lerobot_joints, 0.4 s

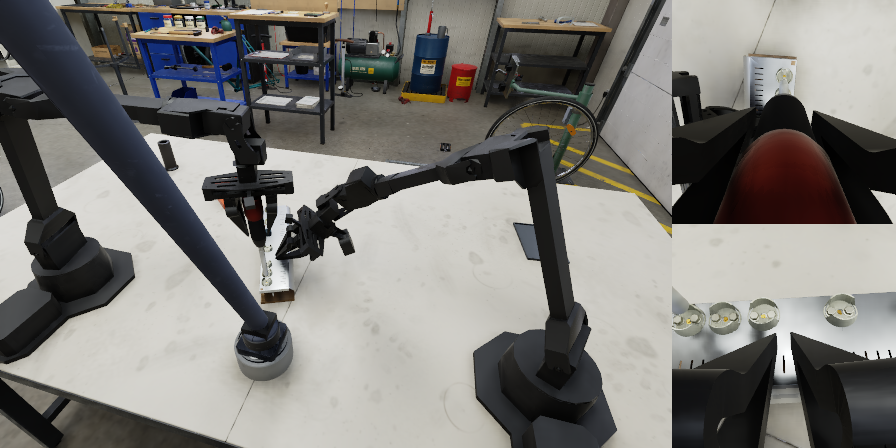R joints 62 27 97 59 39 87, 208 50 52, -27 65 -71, 92 38 0, 8. L joints 78 11 84 1 83 101, 139 57 179, -2 -3 -100, -39 92 -2, 35. Camera -310 -211 571, 77 20 -60, 26 -97 1
{"right_j1.pos": 62.3, "right_j2.pos": 27.3, "right_j3.pos": 97.4, "right_j4.pos": 59.1, "right_j5.pos": 39.2, "right_j6.pos": 87.2, "right_grip.pos": 13, "left_j1.pos": 78.5, "left_j2.pos": 11.3, "left_j3.pos": 84.1, "left_j4.pos": 1.3, "left_j5.pos": 83.4, "left_j6.pos": 101.1, "left_grip.pos": 52}

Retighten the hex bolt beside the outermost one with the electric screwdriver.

{"right_j1.pos": 62.3, "right_j2.pos": 27.3, "right_j3.pos": 97.4, "right_j4.pos": 59.1, "right_j5.pos": 39.2, "right_j6.pos": 87.2, "right_grip.pos": 12, "left_j1.pos": 78.5, "left_j2.pos": 11.2, "left_j3.pos": 85.2, "left_j4.pos": 1.3, "left_j5.pos": 82.3, "left_j6.pos": 101.1, "left_grip.pos": 36}
